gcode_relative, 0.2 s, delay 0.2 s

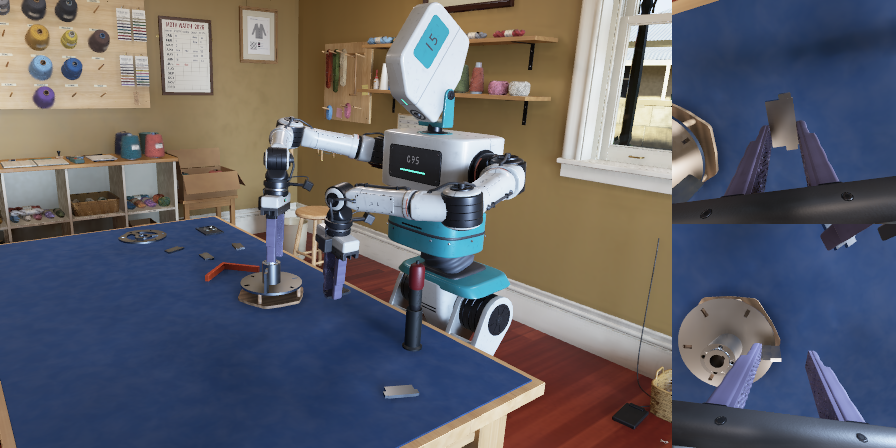R 515 -135 159, 6 4 -100, 72 69 7, 58. L 439 30 96, -4 -15 -99, 5 99 -15, 32. Base. Camera 1215 1081 622, -58 -78 -26, -81 59 3

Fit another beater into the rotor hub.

T1 G91 G1 X-14.4 Y47.7 Z5.7 A8.3 B1.9 C-10.0 S57.6
T2 G91 G1 X2.9 Y27.9 Z15.9 A-4.3 B6.8 C13.0 S0.1
